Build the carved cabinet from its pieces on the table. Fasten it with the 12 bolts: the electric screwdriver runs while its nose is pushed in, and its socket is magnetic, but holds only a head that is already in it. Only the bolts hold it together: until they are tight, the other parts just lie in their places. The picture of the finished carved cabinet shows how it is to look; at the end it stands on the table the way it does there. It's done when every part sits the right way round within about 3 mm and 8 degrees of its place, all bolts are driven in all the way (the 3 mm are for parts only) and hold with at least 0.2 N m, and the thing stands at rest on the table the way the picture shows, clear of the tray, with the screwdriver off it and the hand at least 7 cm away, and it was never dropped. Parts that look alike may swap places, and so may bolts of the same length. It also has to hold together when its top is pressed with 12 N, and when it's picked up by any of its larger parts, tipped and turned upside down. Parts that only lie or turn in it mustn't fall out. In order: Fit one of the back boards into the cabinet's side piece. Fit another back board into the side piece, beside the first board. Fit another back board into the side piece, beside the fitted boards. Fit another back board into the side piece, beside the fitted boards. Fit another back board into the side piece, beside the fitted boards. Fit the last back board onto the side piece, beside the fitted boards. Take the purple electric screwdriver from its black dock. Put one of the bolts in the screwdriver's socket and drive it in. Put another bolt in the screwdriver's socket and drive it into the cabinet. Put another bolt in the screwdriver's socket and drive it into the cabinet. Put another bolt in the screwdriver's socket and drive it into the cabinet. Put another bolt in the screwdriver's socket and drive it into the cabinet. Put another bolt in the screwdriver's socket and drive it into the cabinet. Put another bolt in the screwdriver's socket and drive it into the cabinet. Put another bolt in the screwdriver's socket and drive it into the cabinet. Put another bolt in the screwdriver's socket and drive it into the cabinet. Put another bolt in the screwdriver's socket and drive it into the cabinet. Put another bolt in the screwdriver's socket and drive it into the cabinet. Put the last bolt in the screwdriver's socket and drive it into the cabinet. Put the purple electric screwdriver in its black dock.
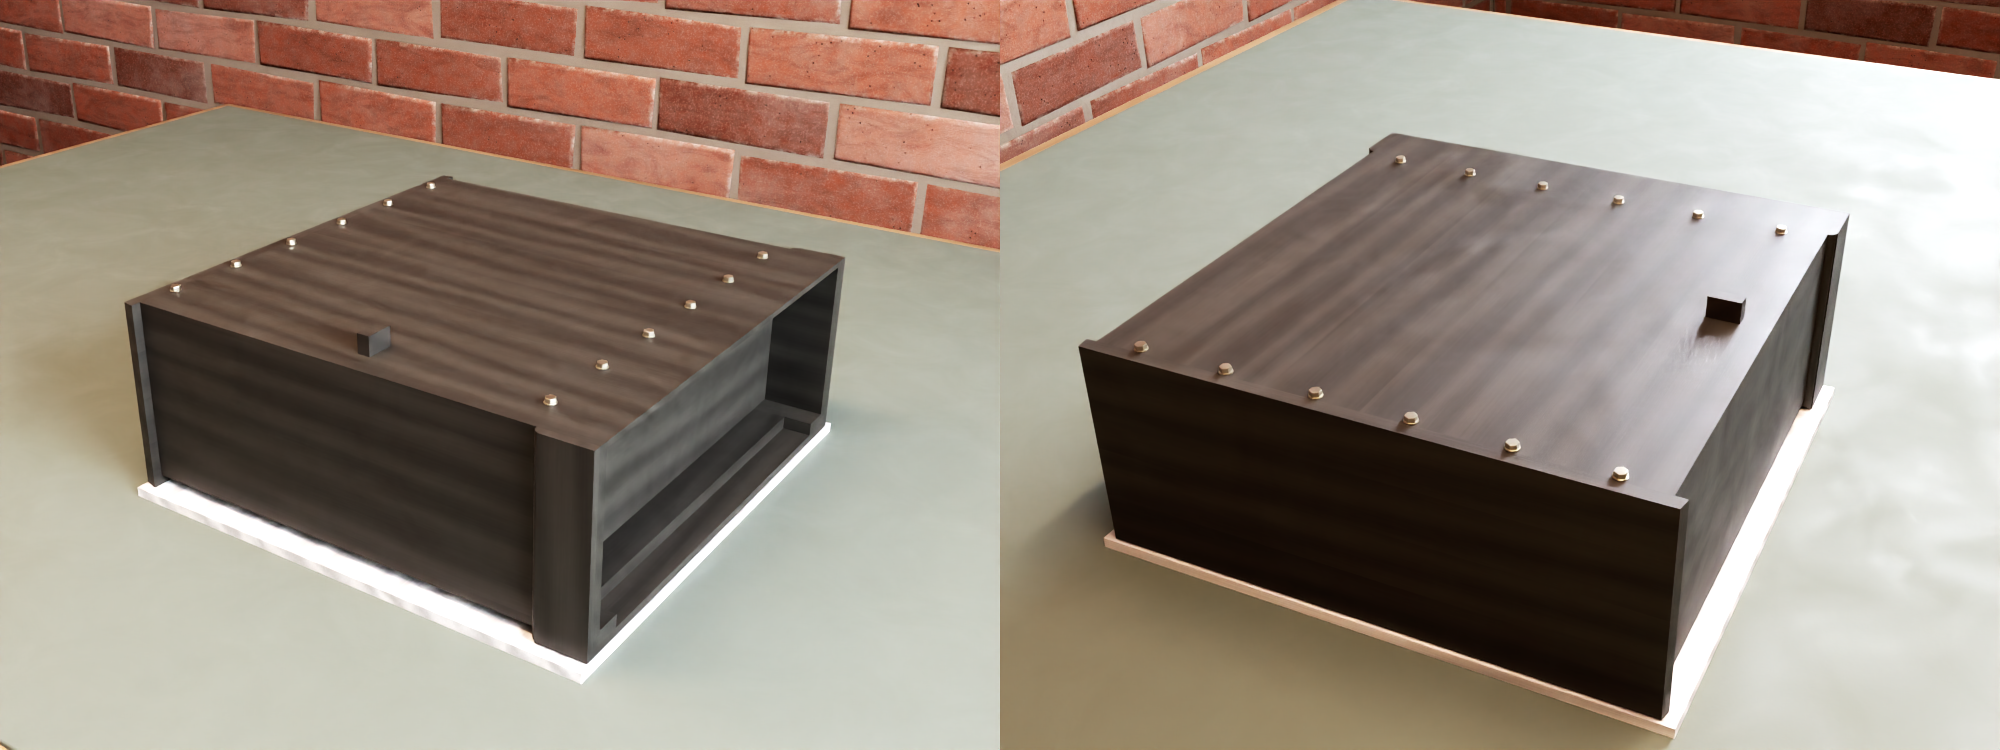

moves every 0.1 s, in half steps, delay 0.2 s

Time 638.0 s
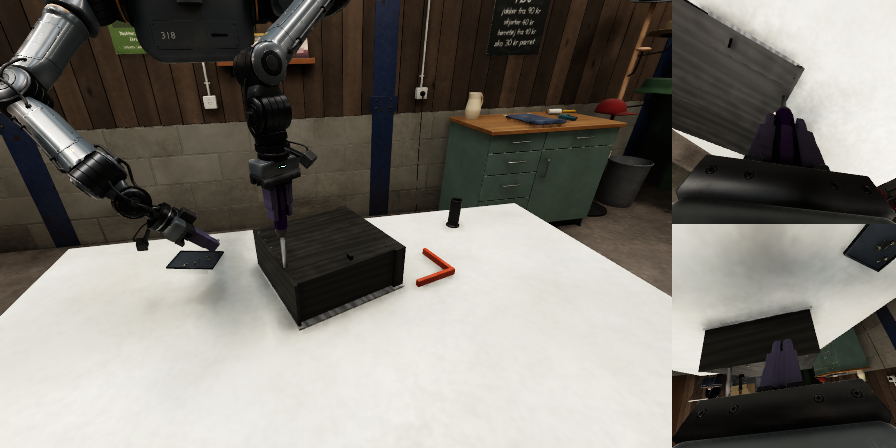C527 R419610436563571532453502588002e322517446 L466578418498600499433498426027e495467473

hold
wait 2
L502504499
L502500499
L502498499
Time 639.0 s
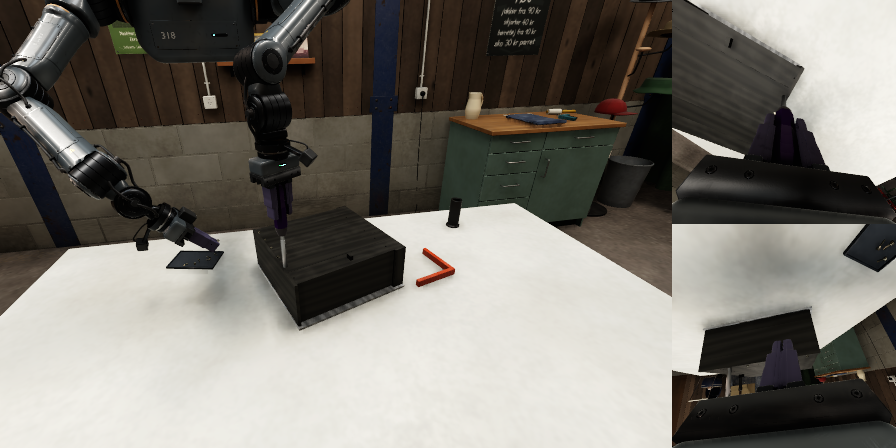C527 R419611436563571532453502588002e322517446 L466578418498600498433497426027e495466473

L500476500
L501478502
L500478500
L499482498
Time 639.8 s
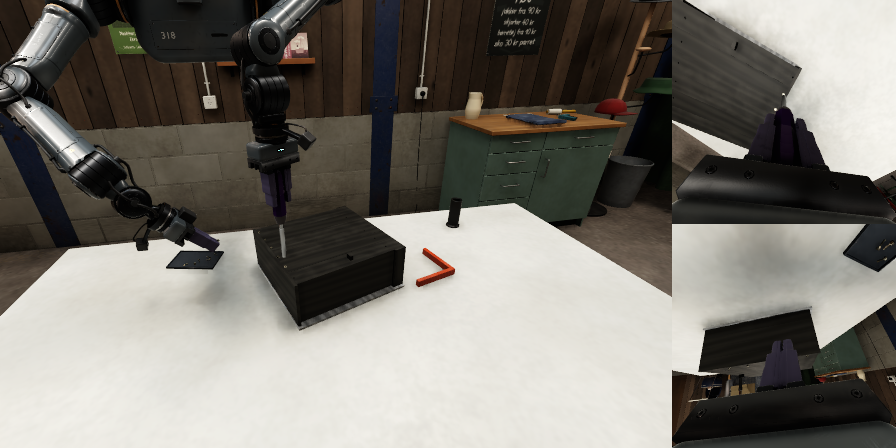C527 R419610436563571532453502588002e322517446 L466570418499600498433497426027e497461474

hold
hold
L500498500
hold
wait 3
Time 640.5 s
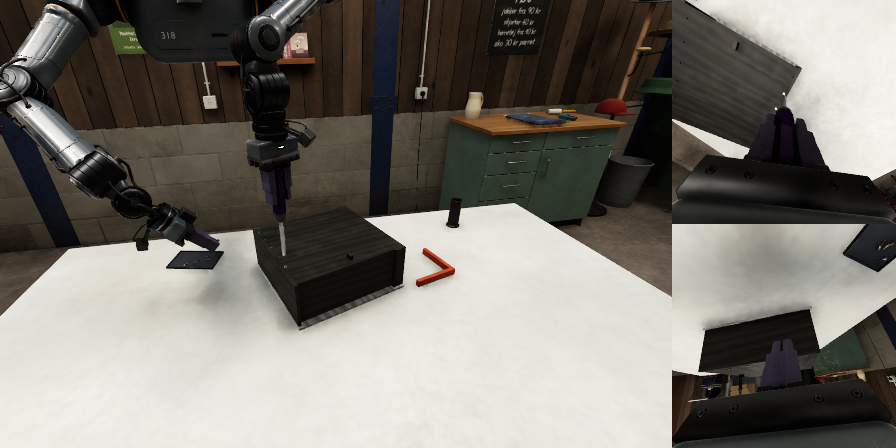C527 R419610436563571532453502588002e322517446 L467569418499600498433497426027e497461474

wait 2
L490498503
L478494509
L459492517500498500500
L445488524500494500500
L430488531500490500500
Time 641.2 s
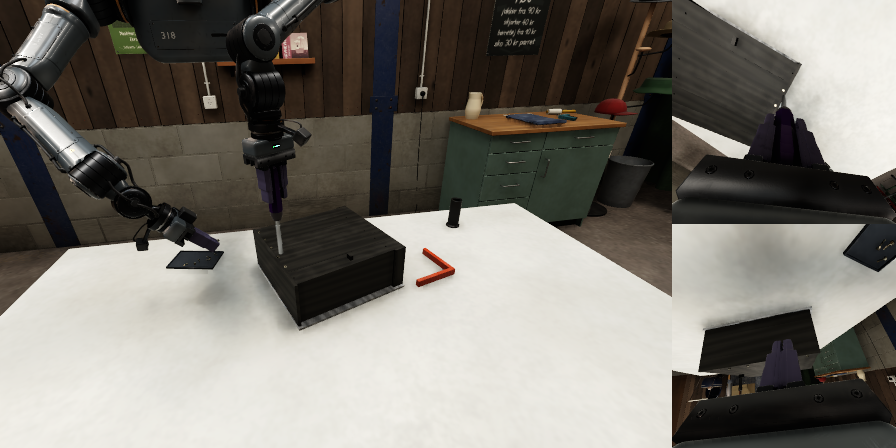C527 R419610436563571532453502588002e322517446 L463568419499600498433497426027e497460474

L421488534501488502500
L416490538503486501500
L416492538502486499500
L415494536500486500500
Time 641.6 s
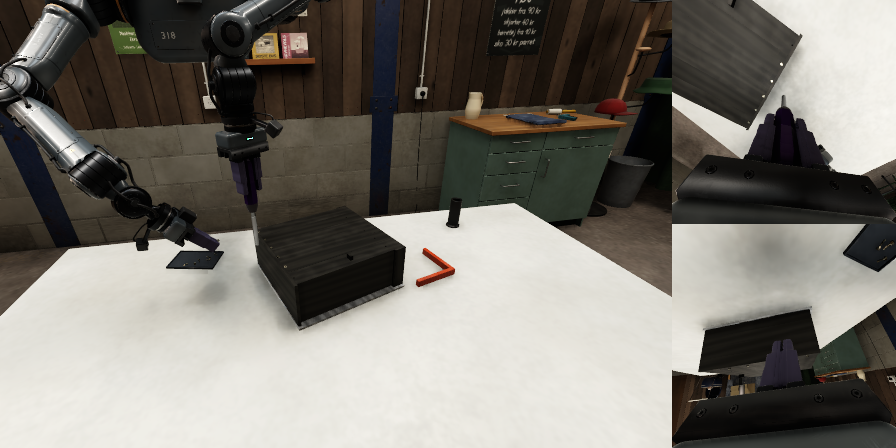C527 R419610436563571532453502588002e322517446 L447566426498600498439497421027e494460472

L415496536500488500500e457506483
L424498533500490500500
L436498529500494500500
L454502521501496502500
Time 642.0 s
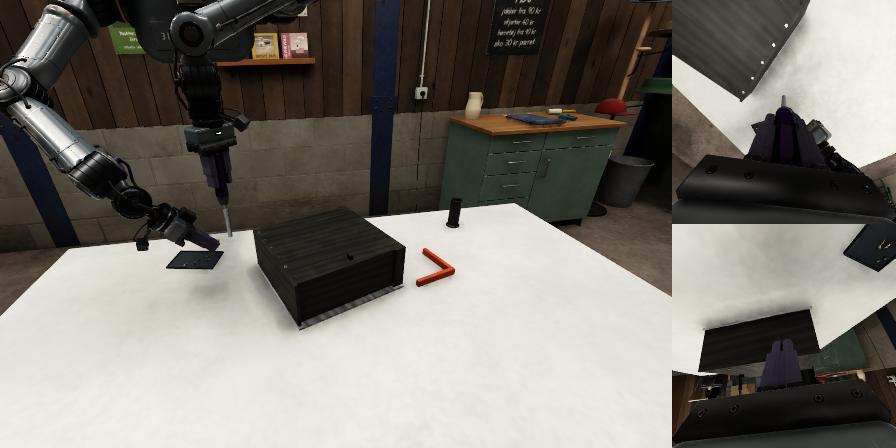C527 R419611436563571532453502588002e322517446 L428565434499600498447498415027e486462469

L473508513
L487506506
L494502502
hold
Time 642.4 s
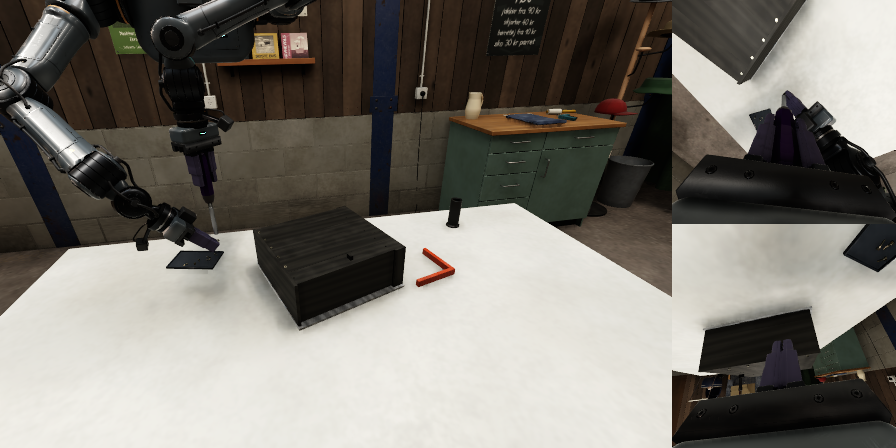C527 R419610436563571532453502588002e322517446 L419566438499600498450498413027e480464466

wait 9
L500500500
L503504497500502500500
L505508496
L505510496500502500500
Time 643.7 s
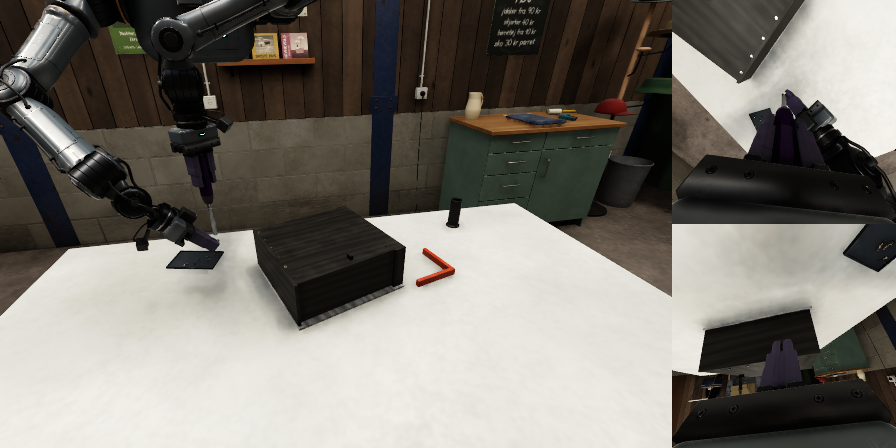C527 R419610436563571532453502588002e322517446 L419567438498600498450497414027e479465466

L505508496500504500500
L503506497
L501504497
L500502500
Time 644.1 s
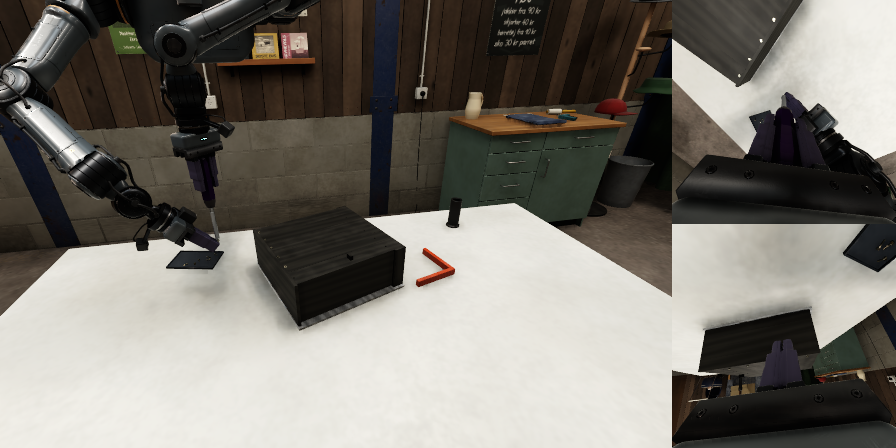C527 R419610436563571532453502588002e322517446 L420569438498600498448498415027e479466466

L500502500
L500502500
L500502500
hold
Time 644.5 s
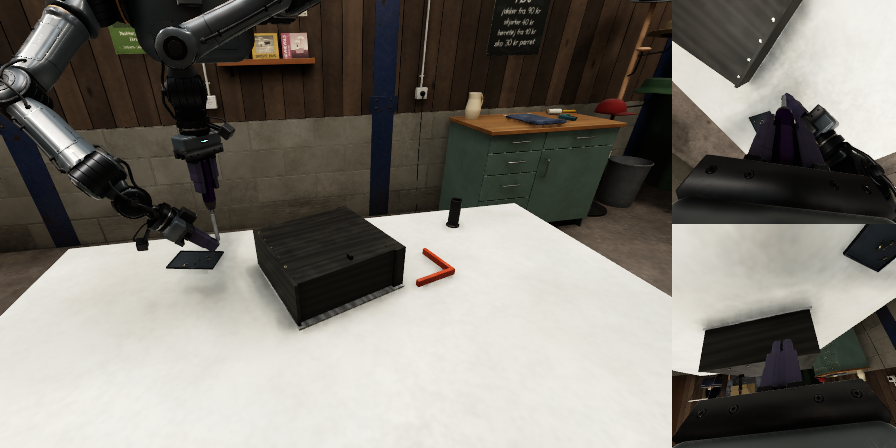C527 R419610436563571532453502588002e322517446 L420570437498600498448498415027e479467466

L500500500
L500500500
hold
hold
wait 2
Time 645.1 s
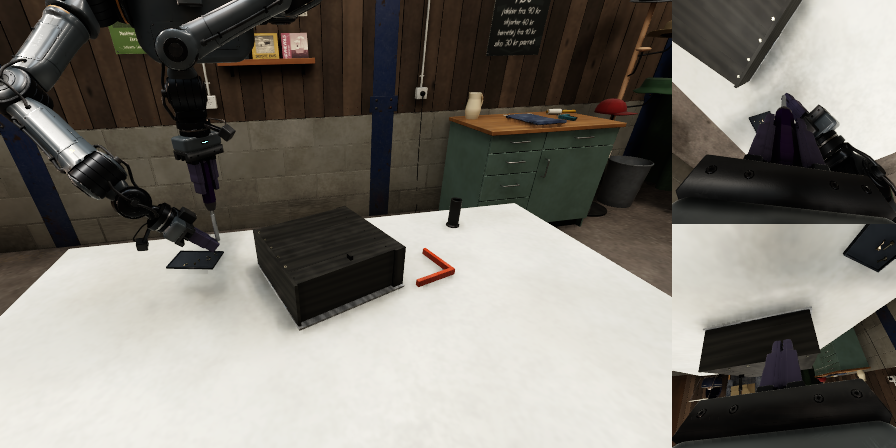C527 R419611436562571532453502588002e322517446 L420571437498600498448498415027e479467466

hold
hold
hold
hold
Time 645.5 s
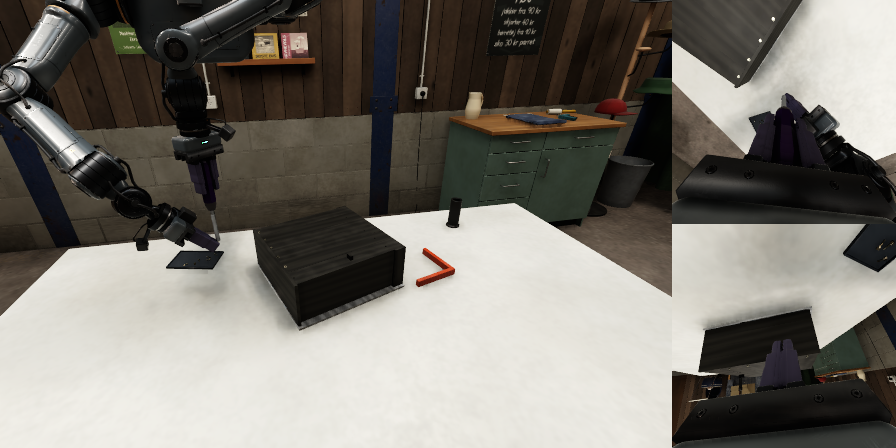C527 R419611436563571532453502588002e322517446 L420571438498600498448498415027e479467466

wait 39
R500500500500500500514
R500500500500500500509
hold
hold
hold
hold
hold
L500488500
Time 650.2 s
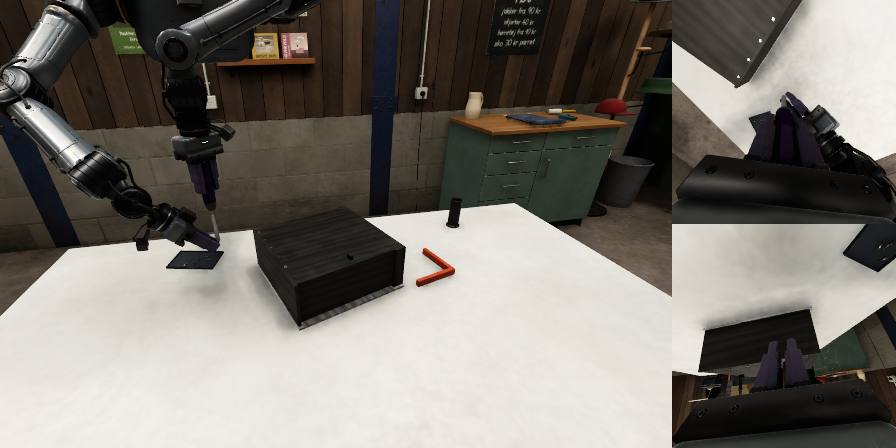C527 R419611436563571532453502588011e322517446 L420571437498600498448498415027e479467466

L502478499
L505476496
L510482492
R495506510495496497500 L521488487
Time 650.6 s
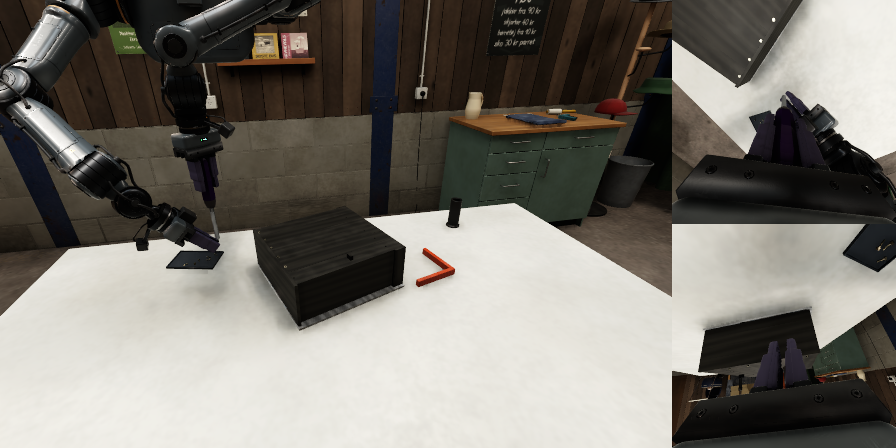C527 R419611436563571532453502588011e322517446 L420568438498600498448498415027e480466466

R489514525488492495500 L532494481e514486504
R485518532477484493500e474500511 L541498476
R486518530465476490500 L549500469
R487518532459470490500 L555498468
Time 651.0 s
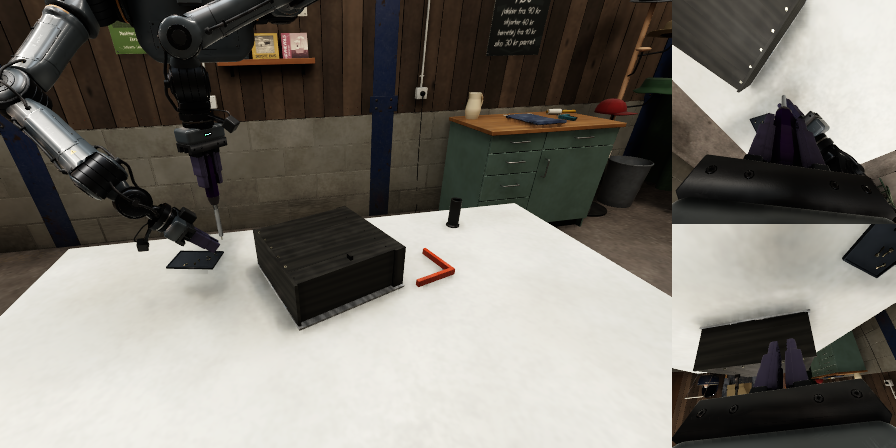C527 R418612439563572531451506587011e320517447 L425566435498600498448498415027e482463467

R488514529456466489509 L558494464e521484508
R488516527455464490500e478496505 L562498463499500498500
R488516527453462492500 L560500464
R487516532454462494500 L560502466e517496507
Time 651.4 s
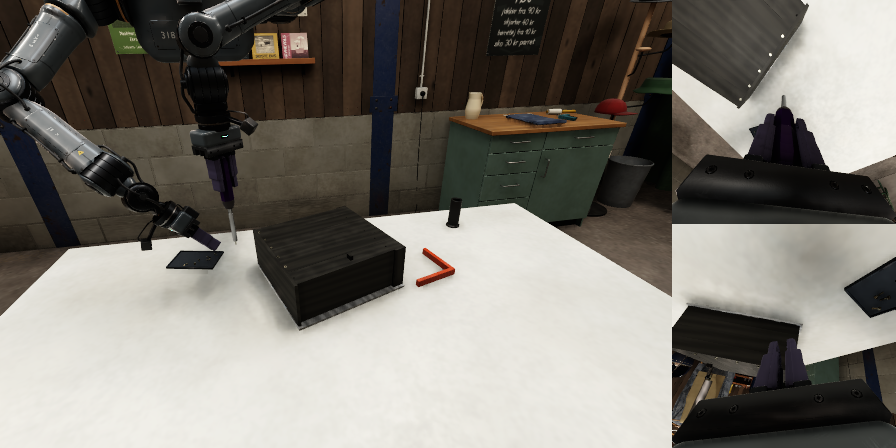C527 R415615446563575523435534568011e314517449 L437566428498600498448498415027e488462469

R488512527454464494500 L559498462
R488516527454462496500 L561502461
R486518530455462498500 L560502466
R488518529456462500500 L560502466
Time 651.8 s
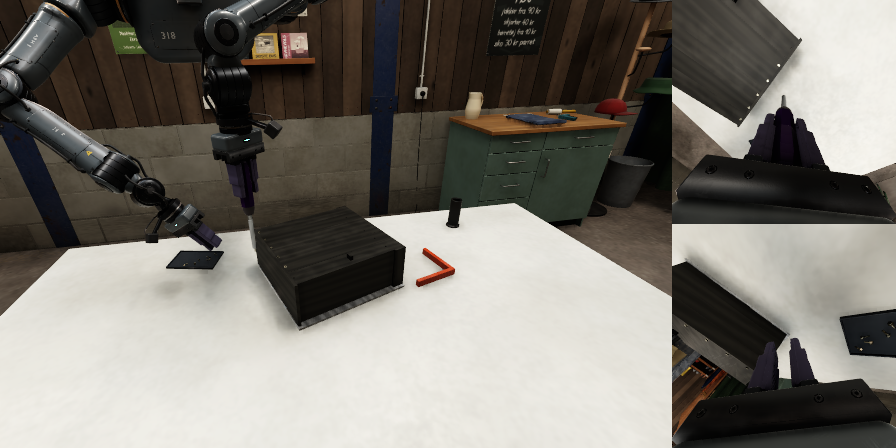C527 R413619452562578514423556530020e310517450 L450566420499600498447498415027e491461471

R486516530454462500500 L558502464
R486516528454462502500 L553504468
R486518530455460504500 L548508472
R488516529456460506500 L536516480
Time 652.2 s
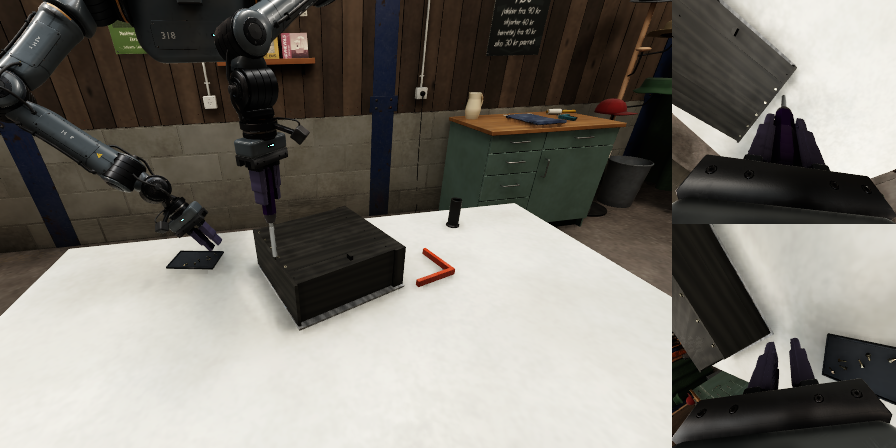C527 R410622458560580505420560490020e309518451 L462567413499600498448498415027e492463471

R486516530456460508500 L521522487
R486518530457460510500 L508520493
R486518528457462510500 L504516499
R488518527458462512500e513520513 L502508499
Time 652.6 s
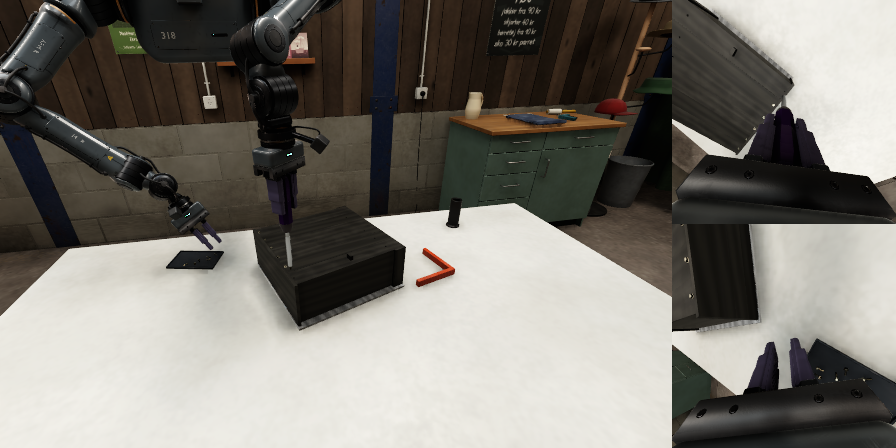C527 R407626466556582494430543443020e311519452 L472571408499600498448498415027e491466471

R488520529458462514500e507526523
R486526530466468511500e502532533
R486532534475476508500e500532540
R489532525485488505500e500530538
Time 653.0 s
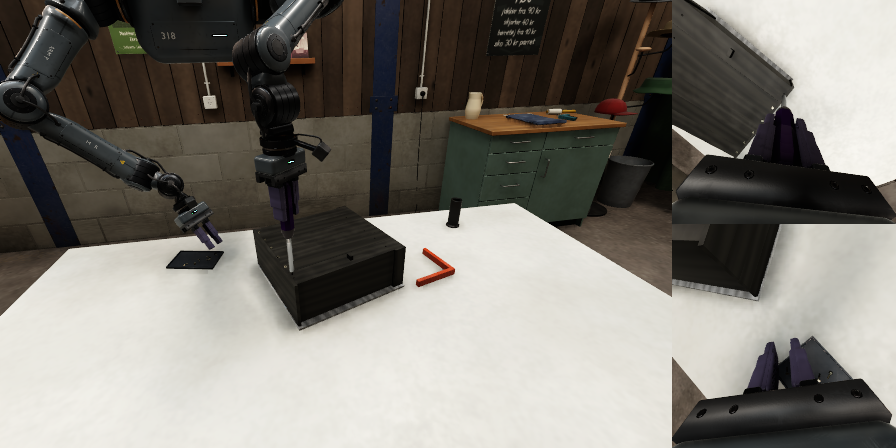C527 R404630472553583484447518417020e314524455 L472573407499600498447498415027e490468471

R495530510494496502500
R500518500
hold
R500500500
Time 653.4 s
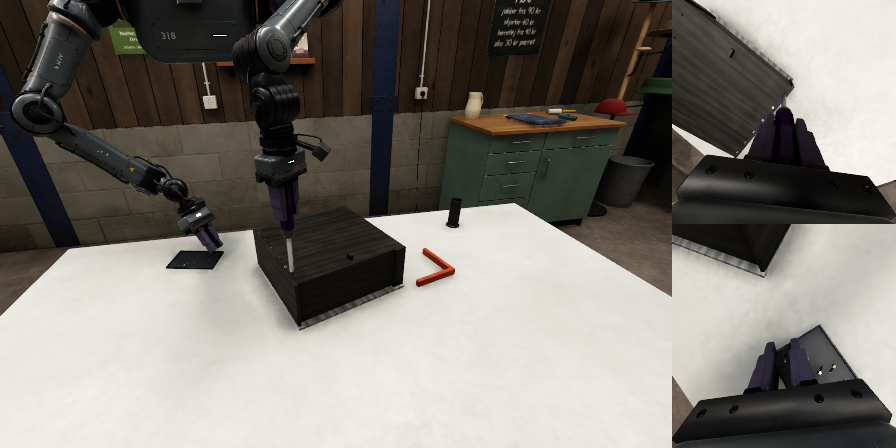C527 R401638478551583478460501409020e314530462 L472573408499600498448498415027e490468471

hold
hold
hold
hold
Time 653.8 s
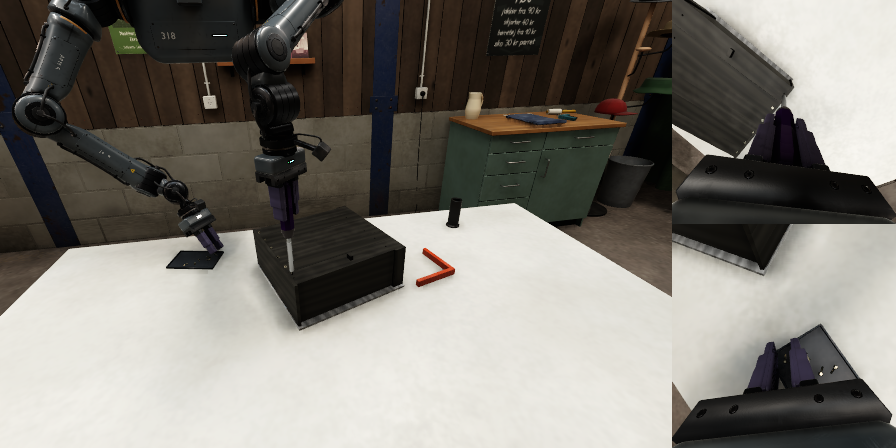C527 R401638478551583479459501409020e314530463 L472573407499600498448498415027e490468471

hold
hold
hold
hold
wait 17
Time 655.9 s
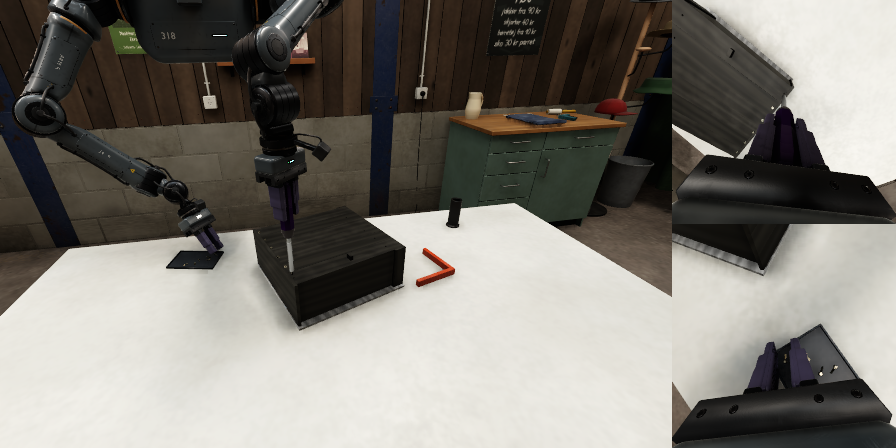C527 R401638478551583479459501409020e314530463 L472573407499600498448498415027e490468471

hold
hold
hold
hold
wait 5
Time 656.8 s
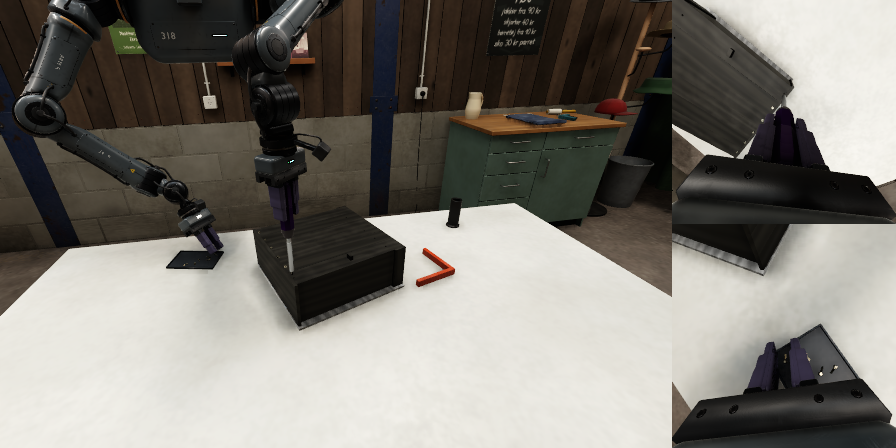C527 R401638478551583479459501409020e314530463 L472573407499600498448498415027e490468471

hold
hold
hold
hold
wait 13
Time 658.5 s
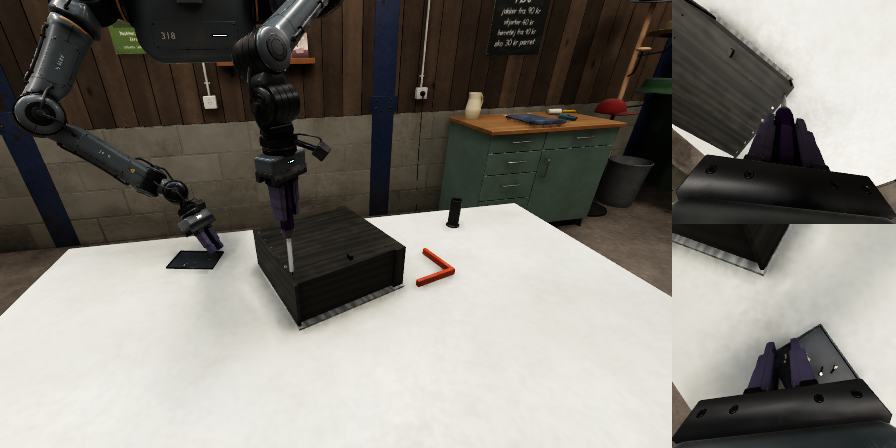C527 R401638478551583479459501409020e314530463 L472573407499600498448498415027e490468471

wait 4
R500500500500500500490
R502502499500502500500 L502500499
R502506499500504500500 L503502497
R502506499500504500500 L504504499
R500506500500504500500 L502504499
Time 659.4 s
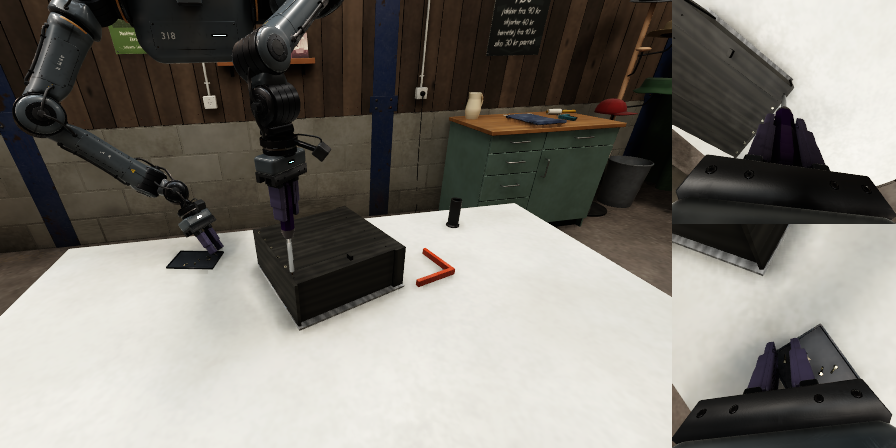C527 R401639478551583478459501409020e314531463 L472573407499600498448498415027e490468471

R500508500 L502504499
R501508502502502499500 L499504498
R500506500 L499502498
R500506500 L500502500
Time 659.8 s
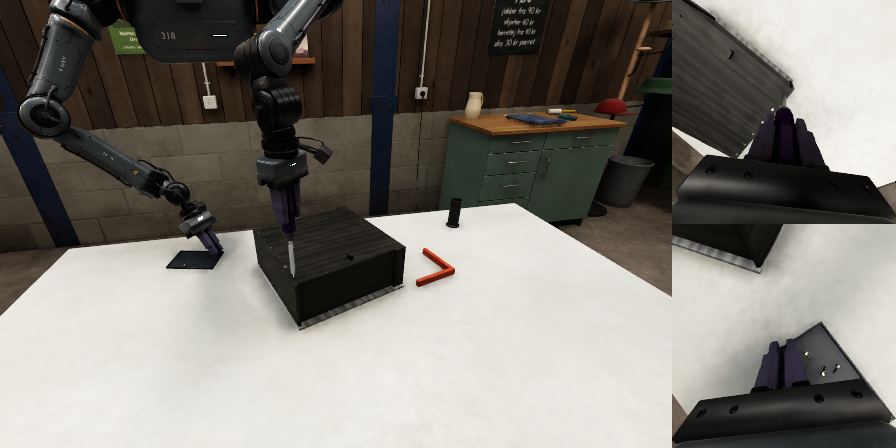C527 R401640478550583477457501410010e315532464 L473575407499600498448498415027e490469470

R502506499
R502506499 L500502500
R500506500 L499502498
R498504501
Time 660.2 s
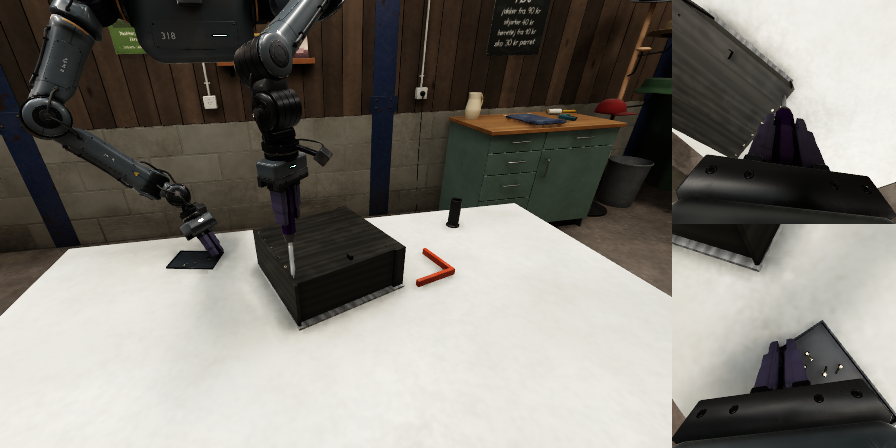C527 R402642478550583477456502410010e316532465 L473576407499600498448498415027e490469470

L500500500
hold
hold
hold
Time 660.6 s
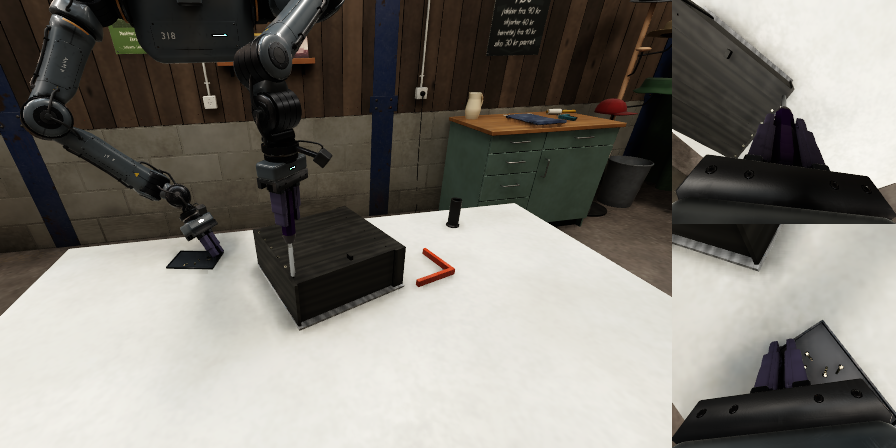C527 R402642478551583477456502410010e316533465 L473576407499600498447498415027e489470470

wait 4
L500500500
hold
L500502500
hold
L500500500
hold
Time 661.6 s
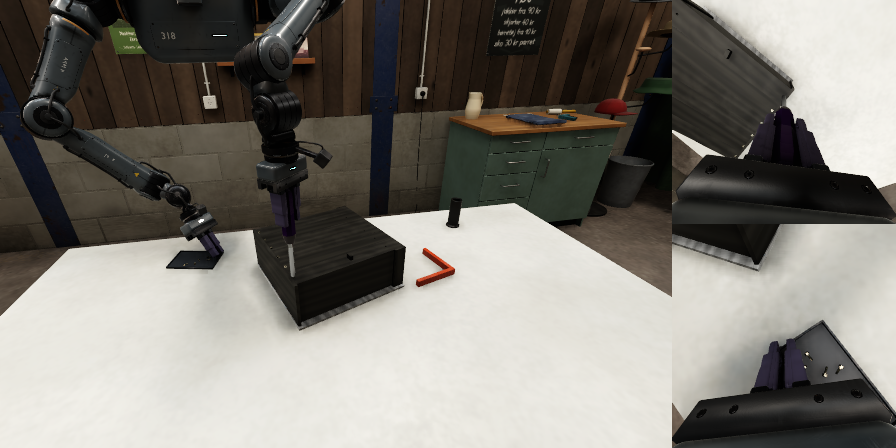C527 R402642478551583477456502410010e316533465 L473577407499600498448498415027e489470470

L500500500
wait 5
L500498500
L502496499
hold
hold
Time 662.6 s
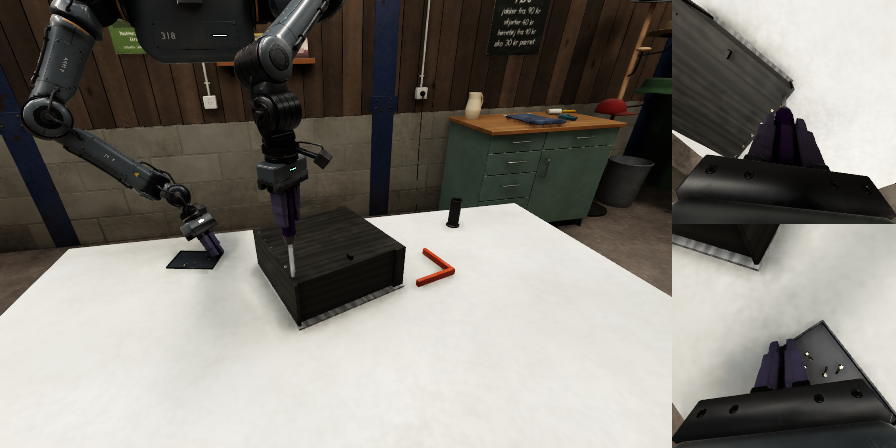C527 R402642478551583477456502410010e316533465 L473577407499600498448498415027e489470470

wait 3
L500500500
hold
L498500501
L498502501
hold
L500502500
hold
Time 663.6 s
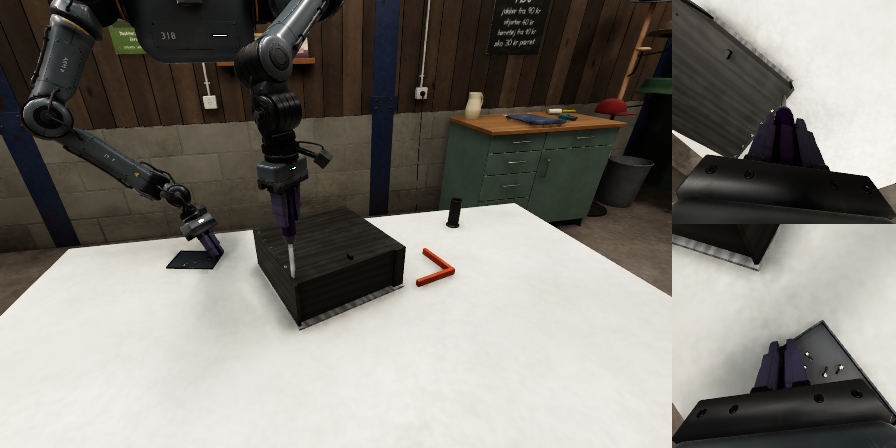C527 R402642478551583477456502410010e316533465 L473577407499600498448498415027e489470470

hold
hold
hold
L500500500
L500498500
hold
L498498501
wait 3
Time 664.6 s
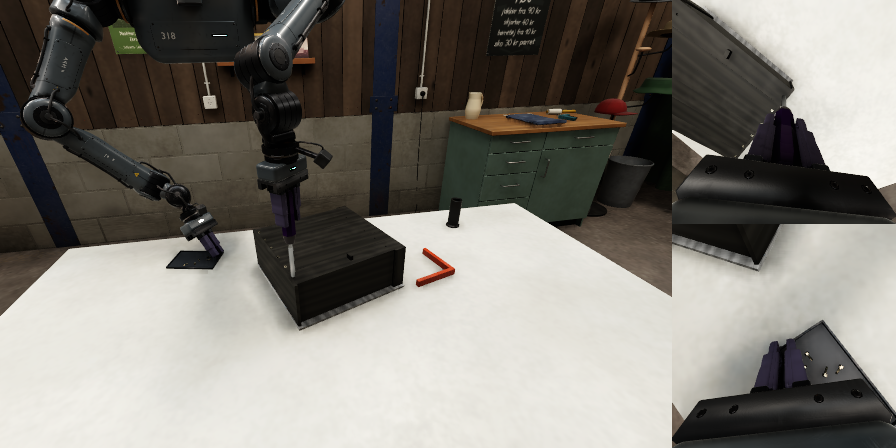C527 R402642478551583477456502410010e316533465 L473577407499600498448498415027e489470470

L502498499
hold
L502500499
L499502498
hold
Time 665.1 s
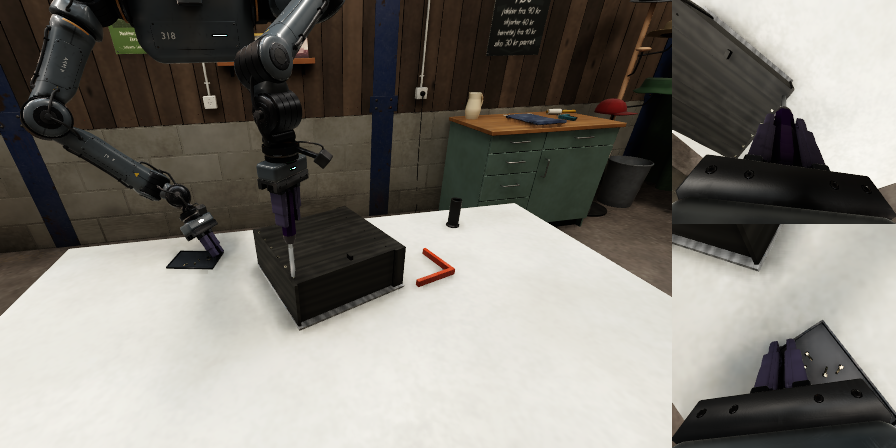C527 R402642478551583477456502410010e316533465 L473576407499600498448498415027e489470470

L500502500
hold
hold
hold
